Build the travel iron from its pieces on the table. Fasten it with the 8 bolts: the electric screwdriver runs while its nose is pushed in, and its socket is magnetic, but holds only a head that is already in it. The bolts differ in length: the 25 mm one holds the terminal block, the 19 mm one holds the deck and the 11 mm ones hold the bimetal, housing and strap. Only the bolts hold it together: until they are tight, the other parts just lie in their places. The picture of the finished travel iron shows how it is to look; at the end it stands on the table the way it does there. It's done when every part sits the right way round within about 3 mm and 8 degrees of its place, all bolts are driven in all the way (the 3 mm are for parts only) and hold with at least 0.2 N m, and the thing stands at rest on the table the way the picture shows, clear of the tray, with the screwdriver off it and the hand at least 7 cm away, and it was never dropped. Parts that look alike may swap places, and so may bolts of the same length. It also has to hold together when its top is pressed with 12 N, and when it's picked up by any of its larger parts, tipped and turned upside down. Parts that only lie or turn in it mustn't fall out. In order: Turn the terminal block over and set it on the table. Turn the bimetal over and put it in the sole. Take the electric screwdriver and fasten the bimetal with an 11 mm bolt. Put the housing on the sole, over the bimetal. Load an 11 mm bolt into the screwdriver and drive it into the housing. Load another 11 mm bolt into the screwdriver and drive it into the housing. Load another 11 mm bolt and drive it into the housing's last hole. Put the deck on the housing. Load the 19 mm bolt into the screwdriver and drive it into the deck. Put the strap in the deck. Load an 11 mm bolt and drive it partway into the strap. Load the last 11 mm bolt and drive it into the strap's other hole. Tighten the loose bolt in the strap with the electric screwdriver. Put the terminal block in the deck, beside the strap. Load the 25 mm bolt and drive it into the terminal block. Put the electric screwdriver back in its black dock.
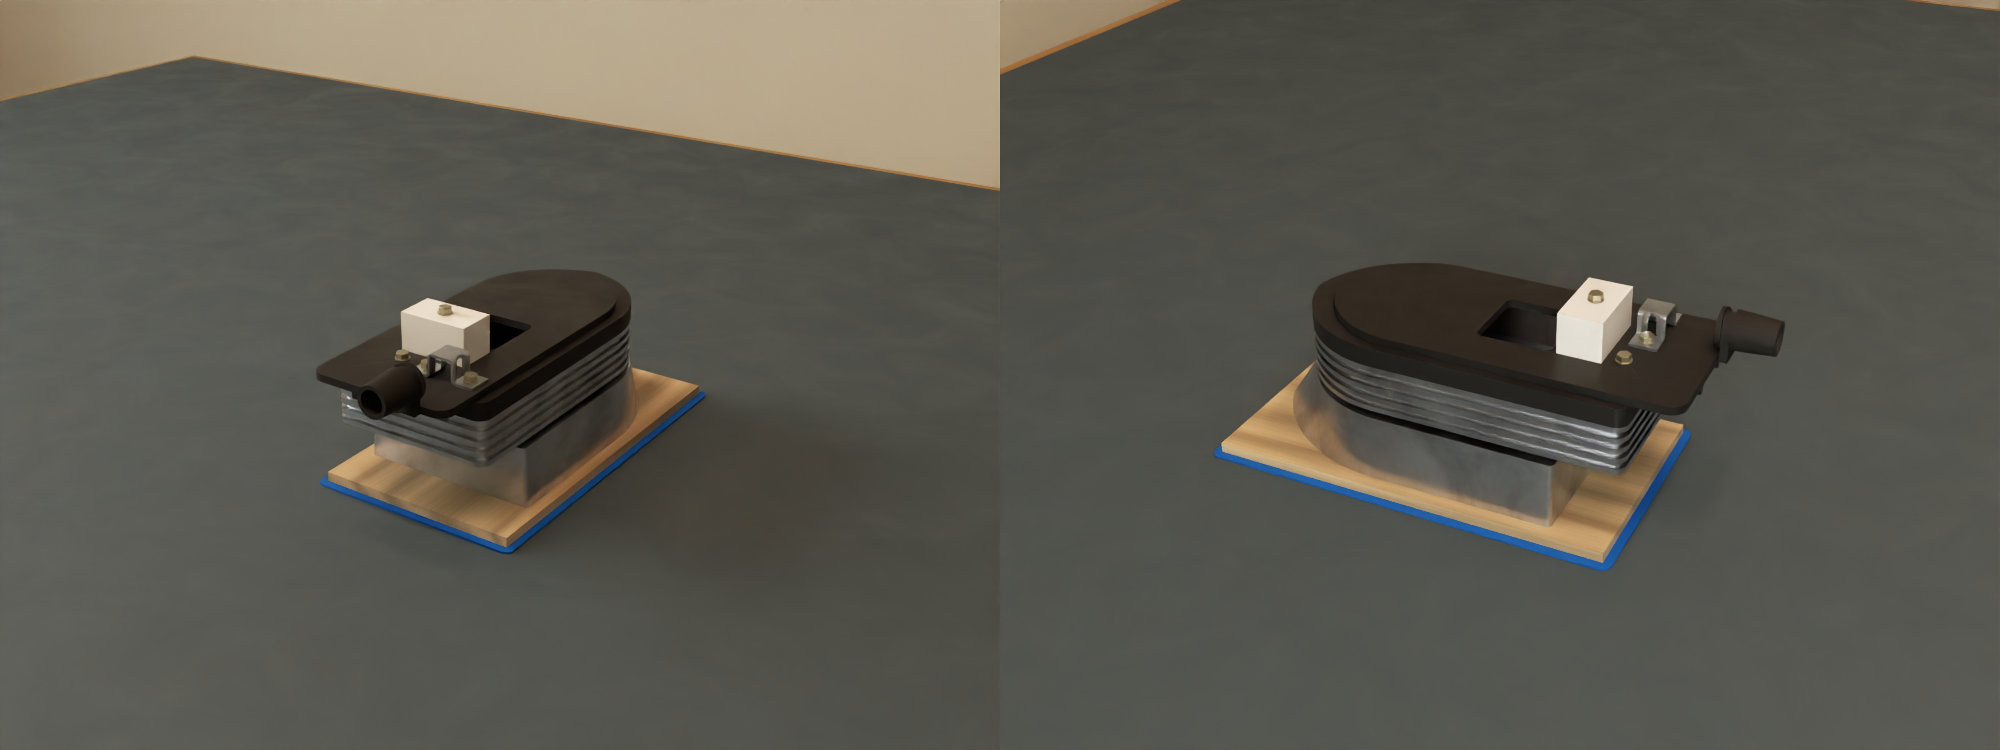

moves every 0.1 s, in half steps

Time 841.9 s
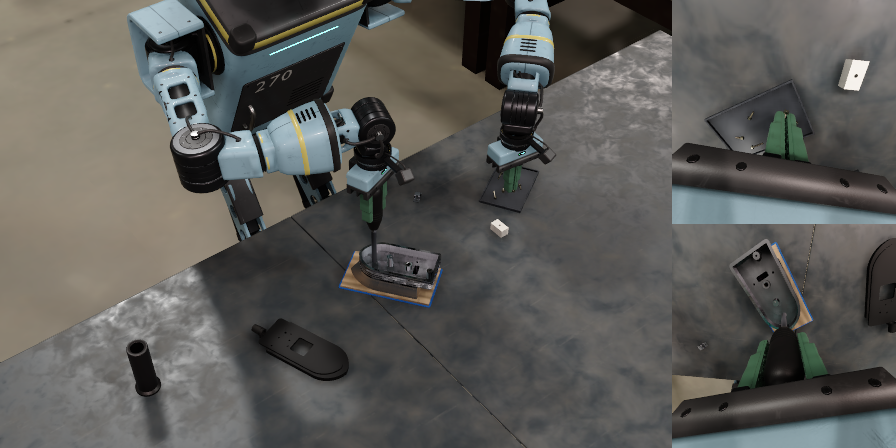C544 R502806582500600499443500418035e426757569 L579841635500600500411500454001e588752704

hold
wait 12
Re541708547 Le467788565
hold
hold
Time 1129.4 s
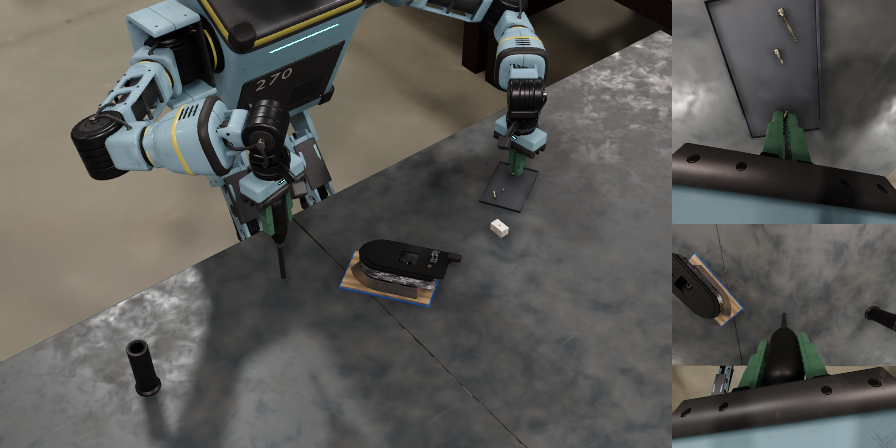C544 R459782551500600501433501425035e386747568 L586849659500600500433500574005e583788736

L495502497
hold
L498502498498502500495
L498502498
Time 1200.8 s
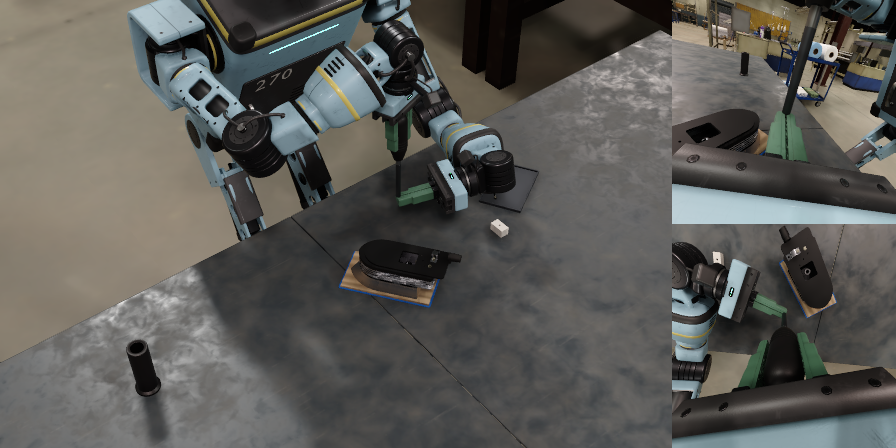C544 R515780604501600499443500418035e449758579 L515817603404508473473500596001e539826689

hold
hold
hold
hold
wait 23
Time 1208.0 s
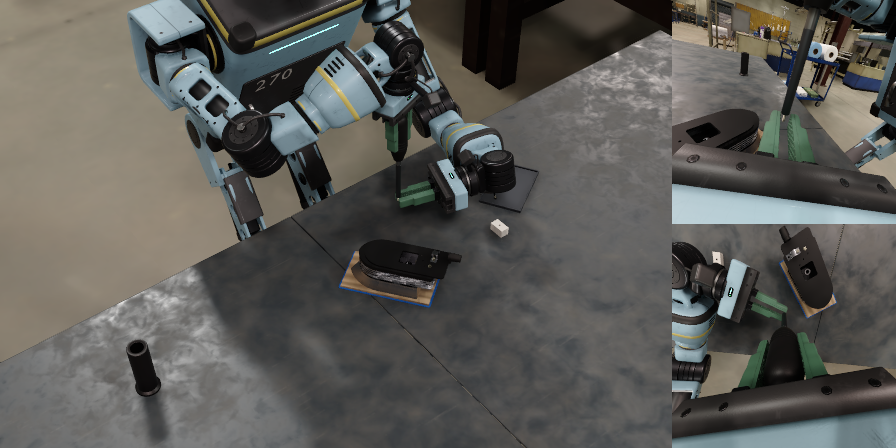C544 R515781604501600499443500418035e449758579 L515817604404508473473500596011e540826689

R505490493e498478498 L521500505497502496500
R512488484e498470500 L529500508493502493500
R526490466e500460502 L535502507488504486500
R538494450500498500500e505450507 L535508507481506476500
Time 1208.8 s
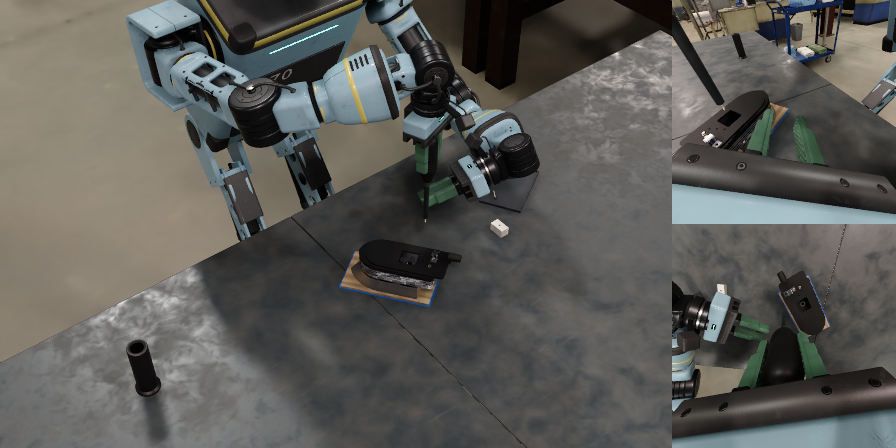C544 R529781585500600500443500418035e454744584 L528821606409535477490535593034e552819689

R527526464 L533512504464522459500
R513538480 L529516504464524459500
R505538491 L531512504464528459500
R502534500 L531514504466530460500e537468503
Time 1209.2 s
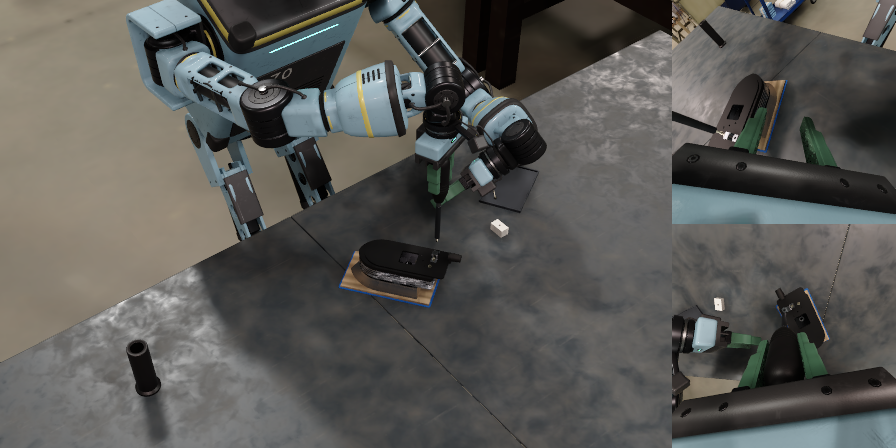C544 R533788579501600499443500418035e457747586 L535824607420557481522558578044e558814689

R500522500 L531512504469532464500e541464506
R500512500 L533512506471534464500
R500506500 L531512504471536466500
L531512504471536468500
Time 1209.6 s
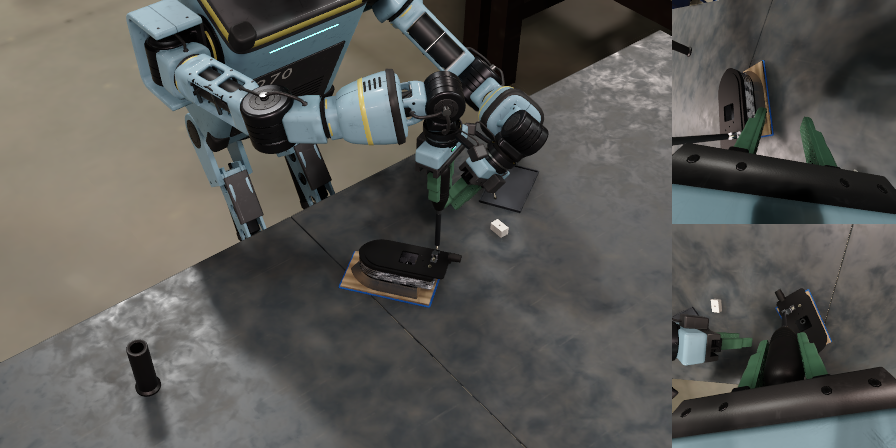C544 R533792579501600499443500418035e457749585 L542827608434573485557563553044e565807689

L533512504473538467500
L533512506475542467500
L533510506478544469500
L533512506480544470500
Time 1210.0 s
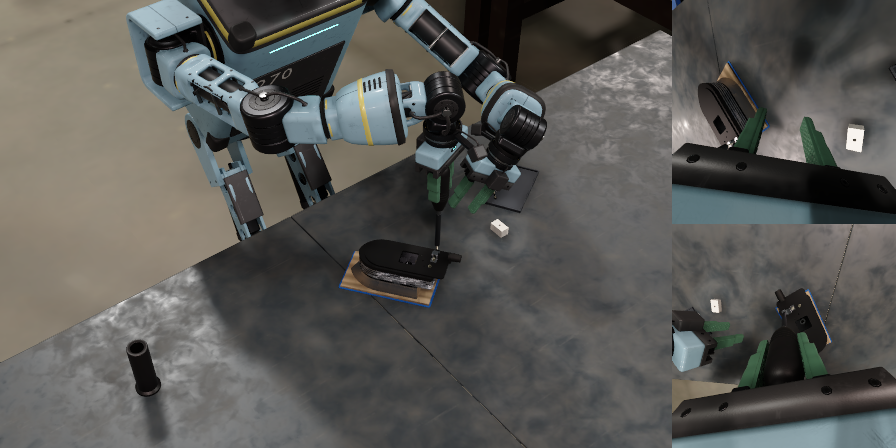C544 R533792579501600499443500418035e457749585 L549830609449585488583552519044e568803690

L533510504480548470500
L535510505482550470500
L535510505484550470500
L533510506488552471500
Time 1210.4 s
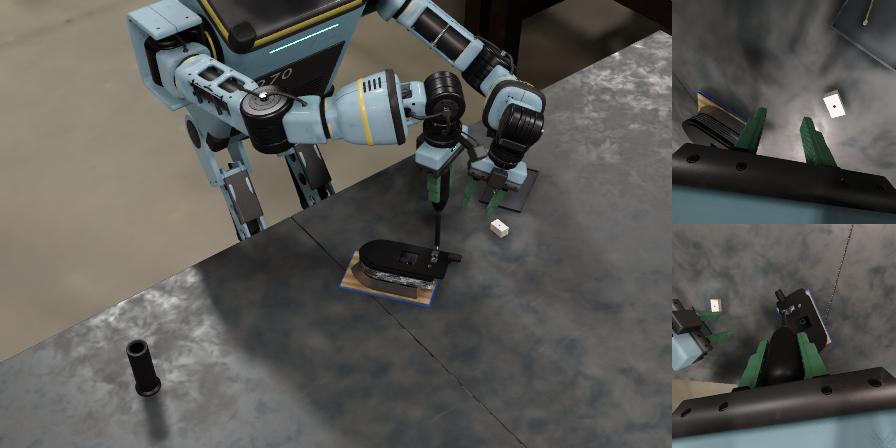C544 R533792579501600499443500418035e457749585 L557832610466594491593531479044e571800690

L533510504490552473500
L533510504492550473500
L533508506496550472500
L531508506498552474500
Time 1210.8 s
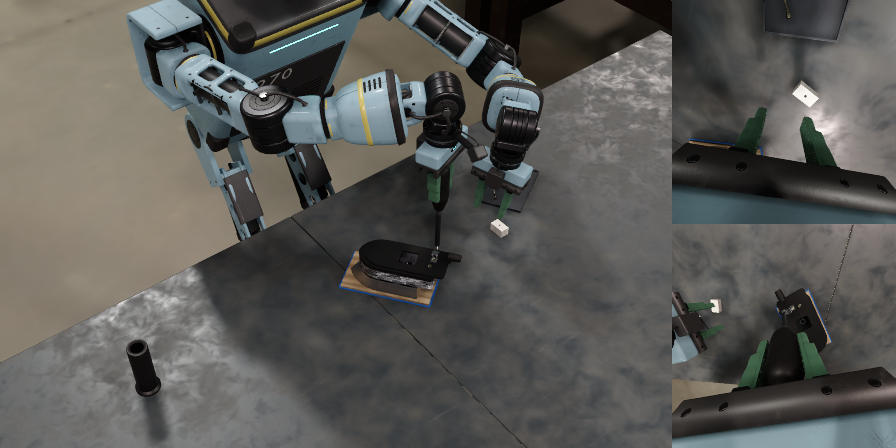C544 R533792579501600499443500418035e457749585 L564834611484599496582511443044e573795689

L529512504501548478500
L525516503501542482500
L518520501500530486500
L512524500501518490500
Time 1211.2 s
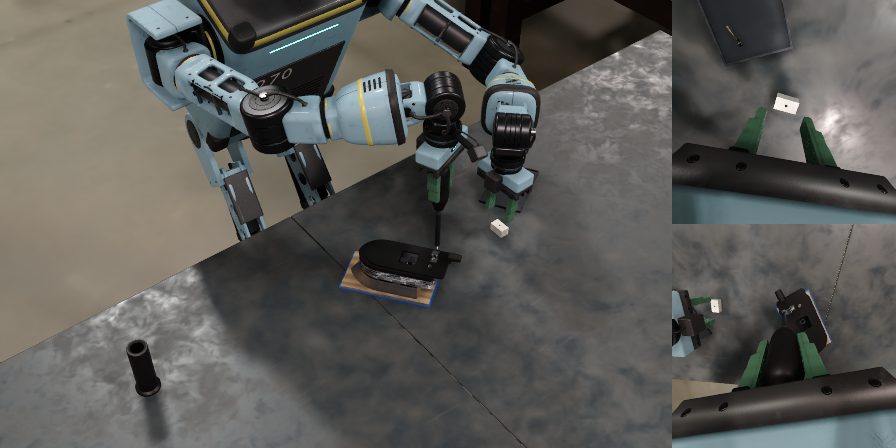C544 R533792579501600499443500418035e457749585 L570838612498600499561500420044e574793689

L506520501501510496500
L500514500
L498508500
hold
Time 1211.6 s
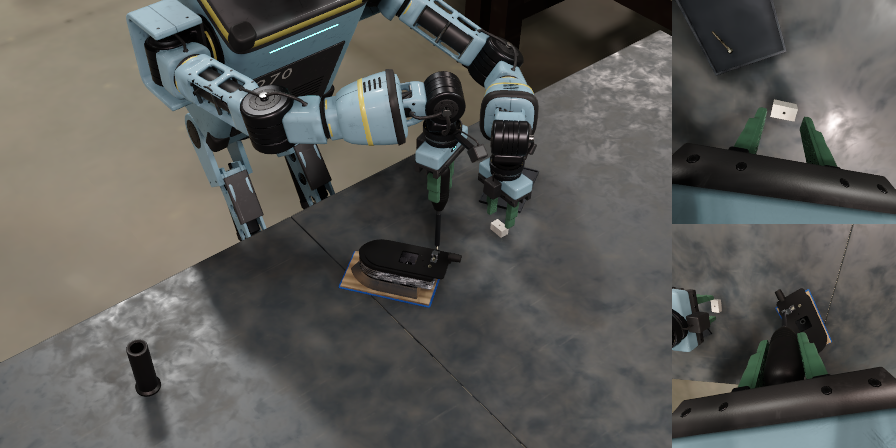C544 R533792579501600499443500418035e457749585 L570841612500600500557500418044e574794689

hold
hold
hold
hold
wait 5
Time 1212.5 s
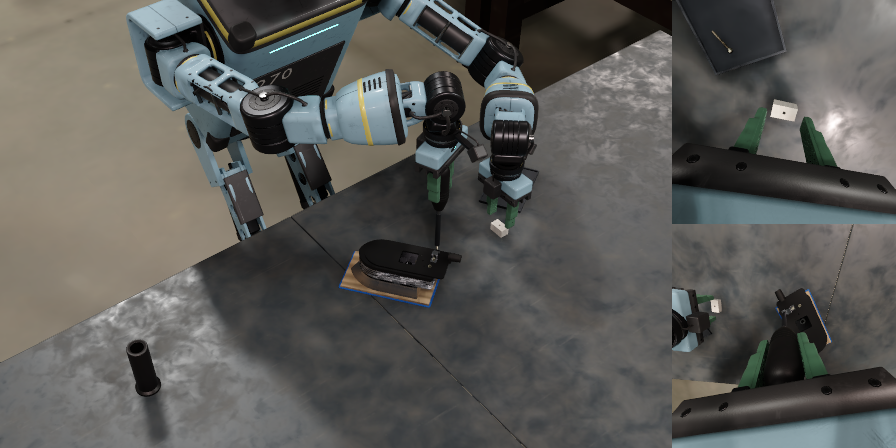C544 R533792579501600499443500418035e457749585 L570841612500600499557500418044e574794689

hold
hold
hold
hold
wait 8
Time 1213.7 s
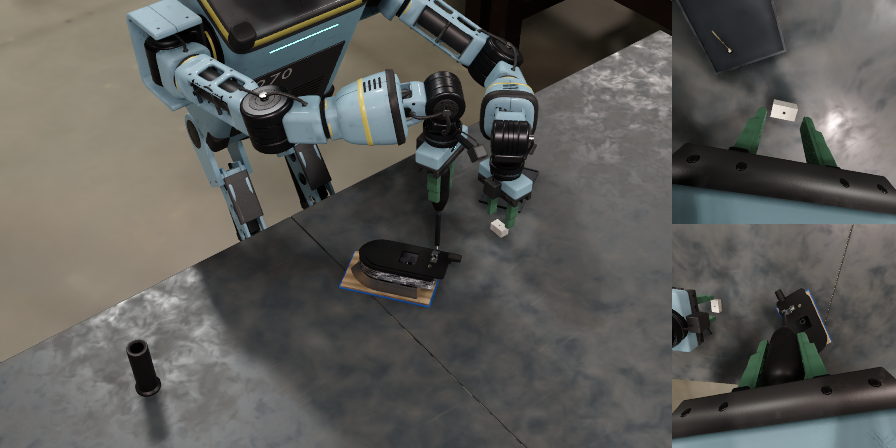C544 R533792579501600499443500418035e457749585 L570841612500600499557500418044e574794689

hold
hold
hold
hold
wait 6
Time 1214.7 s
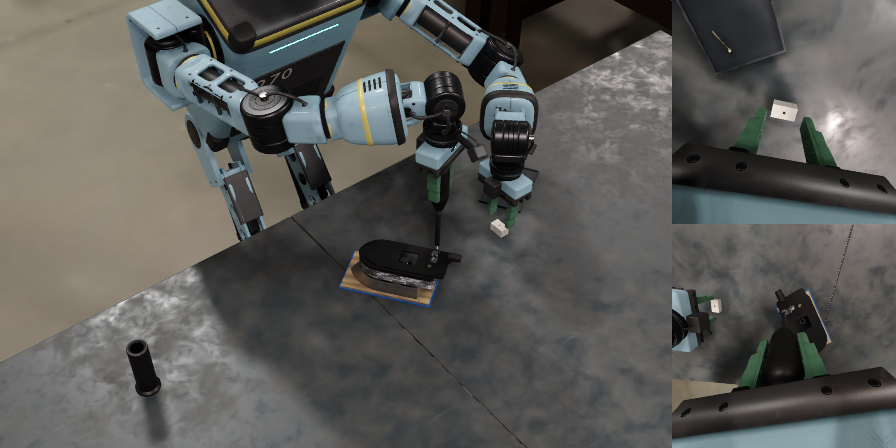C544 R533792579501600499443500418035e457749585 L570841612500600499557500418044e574794689

hold
hold
hold
hold
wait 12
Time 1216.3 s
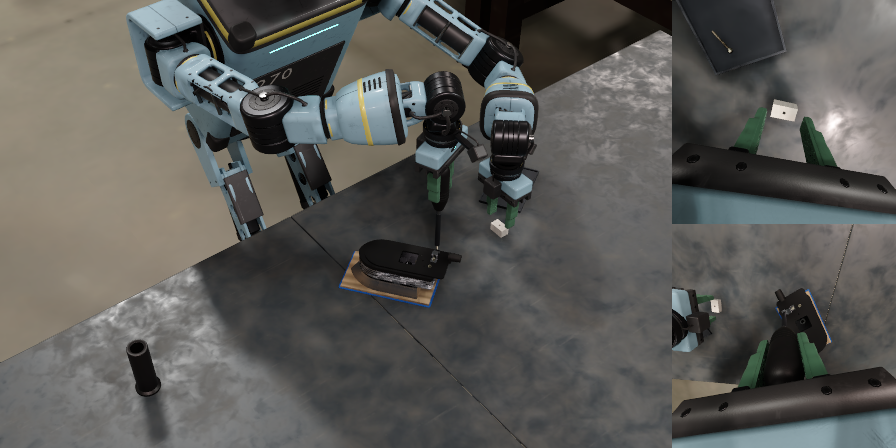C544 R533792579501600499443500418035e457749585 L570841612500600499557500418044e574794689

hold
hold
hold
hold
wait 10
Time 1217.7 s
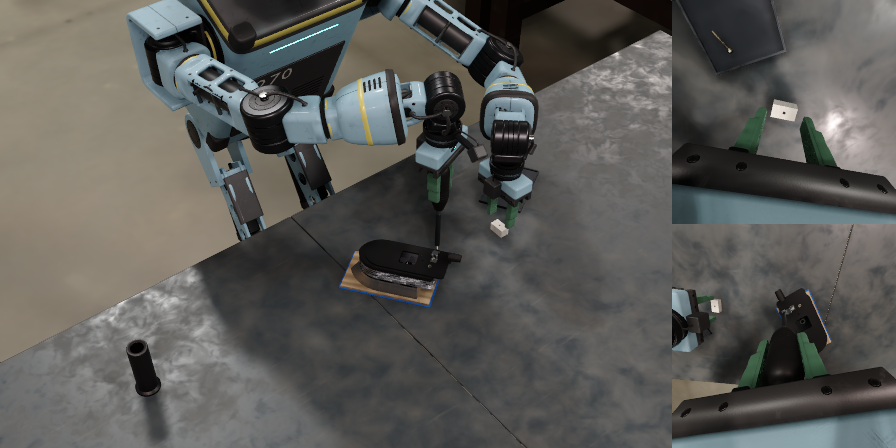C544 R533792579501600499443500418035e457749585 L570841612500600499557500418044e574794689

hold
hold
hold
hold
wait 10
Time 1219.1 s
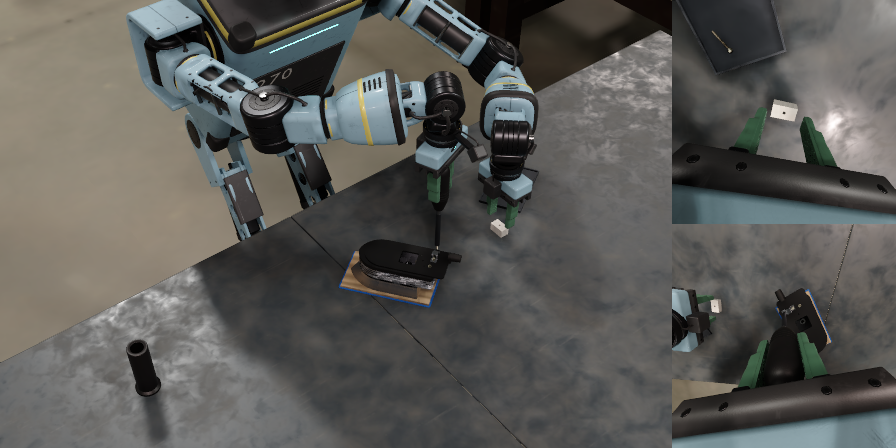C544 R533792579501600499443500418035e457749585 L570841612500600499557500418044e574794689

hold
hold
hold
hold
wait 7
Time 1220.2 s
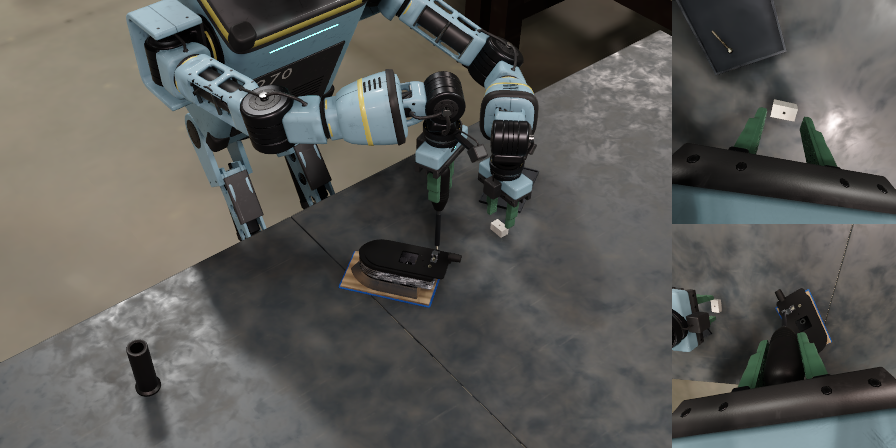C544 R533792579501600499443500418035e457749585 L570841612500600499557500418044e574794689

hold
hold
hold
hold
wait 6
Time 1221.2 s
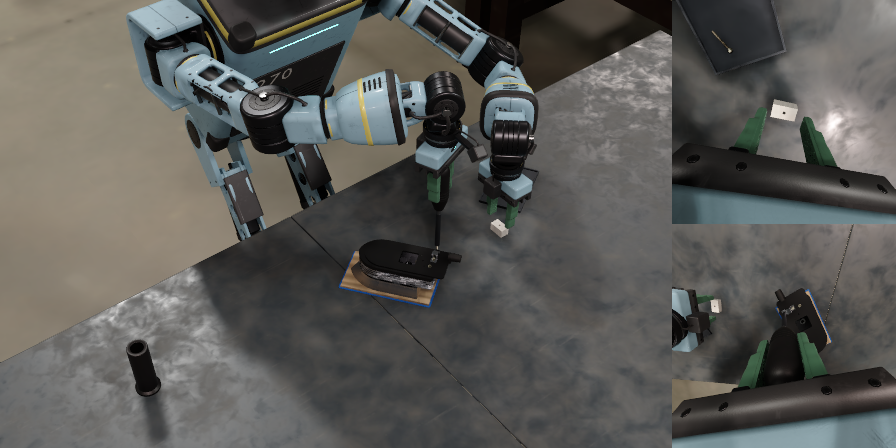C544 R533792579501600499443500418035e457749585 L570841612500600499557500418044e574794689

hold
hold
hold
hold
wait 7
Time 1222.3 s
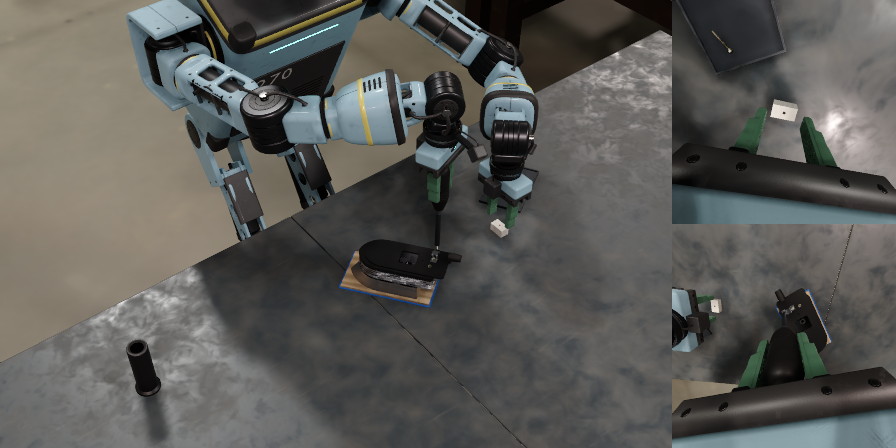C544 R533792579501600499443500418035e457749585 L570841612500600499557500418044e574794689

hold
hold
hold
hold
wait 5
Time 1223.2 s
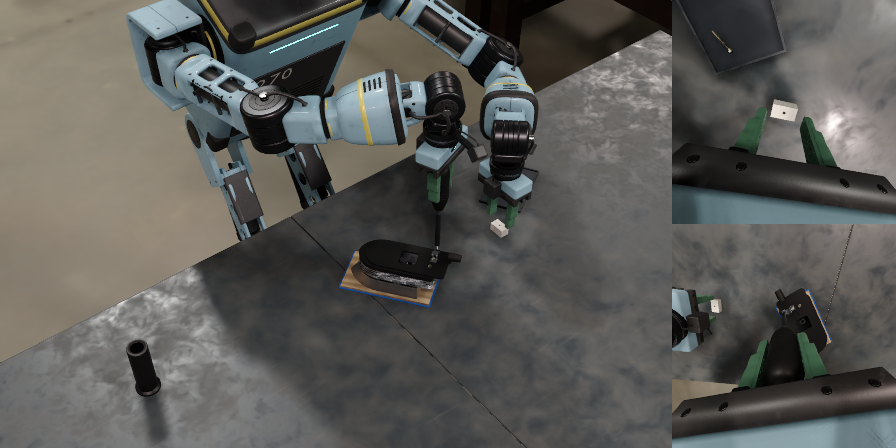C544 R533792579501600499443500418035e457749585 L570841612500600499557500418044e574794689

hold
hold
hold
hold
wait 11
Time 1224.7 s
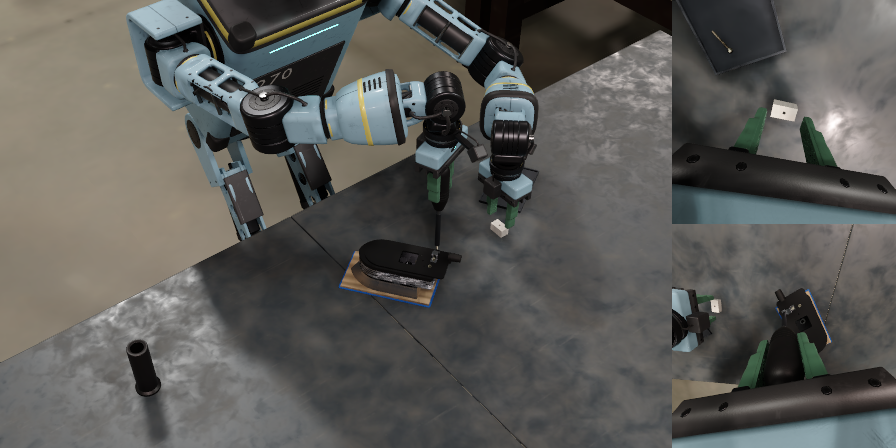C544 R533792579501600499443500418035e457749585 L570841612500600499557500418044e574794689

hold
hold
hold
hold
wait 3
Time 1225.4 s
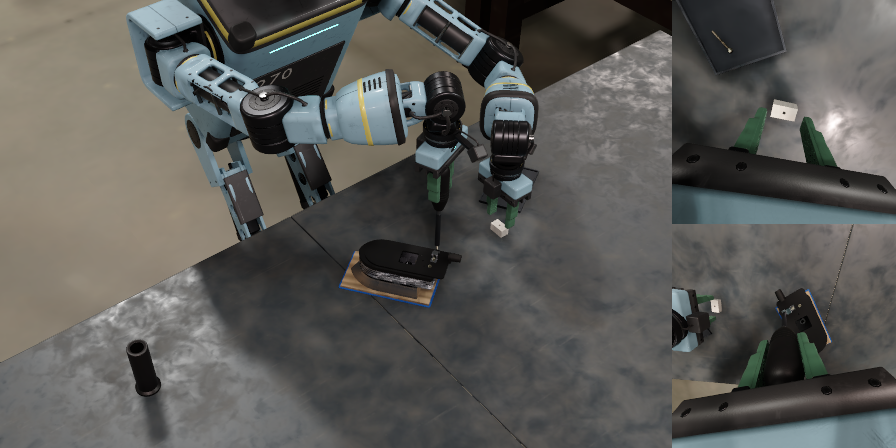C544 R533792579501600499443500418035e457749585 L570841612500600499557500418044e574794689

hold
hold
hold
hold
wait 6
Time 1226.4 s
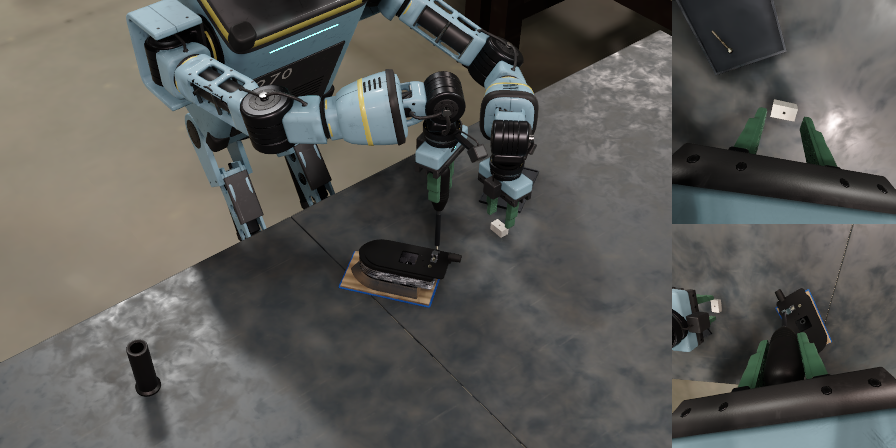C544 R533792579501600499443500418035e457749585 L570841612500600499557500418044e574794689

hold
hold
hold
hold
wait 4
